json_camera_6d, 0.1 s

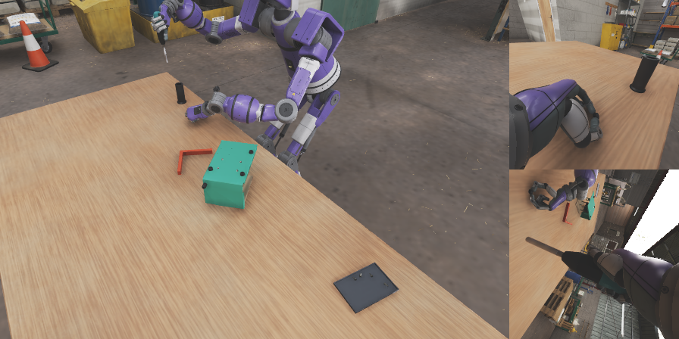R -469 -616 1481, -79 59 -17, 55 54 -64, 0, tips 64 96 79, 21 35 81, 5 31 73, -11 24 54. L -277 -248 1593, -9 21 97, 99 -7 11, 4, tips 18 -33 107, 19 -58 108, 7 -45 63, -10 -43 56. Base. Camera 845, 0 -76 -65
{"right": {"position": [-0.469, -0.616, 1.481], "rotation": [0.288, 0.593, 0.752, 0.547, 0.543, -0.637], "gripper": 0.000, "thumb": [0.064, 0.096, 0.079], "index": [0.021, 0.035, 0.081], "middle": [0.005, 0.031, 0.073], "ring": [-0.011, 0.024, 0.054]}, "left": {"position": [-0.277, -0.248, 1.593], "rotation": [-0.095, -0.976, 0.198, 0.991, -0.074, 0.112], "gripper": 0.004, "thumb": [0.018, -0.033, 0.107], "index": [0.019, -0.058, 0.108], "middle": [0.007, -0.045, 0.063], "ring": [-0.010, -0.043, 0.056]}, "base": [0.000, 0.000, 0.000]}

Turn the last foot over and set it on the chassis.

{"right": {"position": [-0.469, -0.617, 1.481], "rotation": [0.292, 0.589, 0.753, 0.547, 0.543, -0.637], "gripper": 0.000, "thumb": [0.064, 0.095, 0.080], "index": [0.021, 0.034, 0.075], "middle": [0.005, 0.031, 0.067], "ring": [-0.011, 0.027, 0.051]}, "left": {"position": [-0.276, -0.244, 1.592], "rotation": [-0.095, -0.975, 0.199, 0.991, -0.074, 0.111], "gripper": 0.000, "thumb": [0.018, -0.040, 0.103], "index": [0.020, -0.050, 0.104], "middle": [0.007, -0.045, 0.063], "ring": [-0.010, -0.042, 0.056]}, "base": [0.000, 0.000, 0.000]}
